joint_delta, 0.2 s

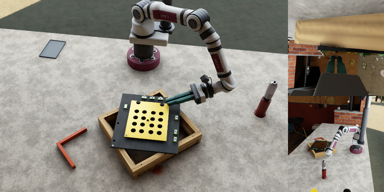R joints -54 69 76 -94 119 -68, 354 163 97, 32 -91 -25, 94 33 0, 6. Camera 1135 169 966, -67 -10 -73, -15 99 0

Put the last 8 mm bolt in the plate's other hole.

R500504497502498502494
